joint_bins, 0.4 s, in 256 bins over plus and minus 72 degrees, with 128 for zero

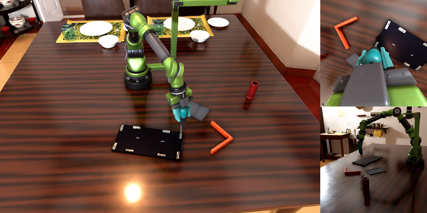R joints 2 31 29 85 -27 67 -14, 469 190 170, 13 18 -98, 40 -91 -11, 40. Camera 1111 41 865, -71 6 -70, 9 100 0

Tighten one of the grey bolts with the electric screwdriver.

128 136 127 119 127 138 121 81
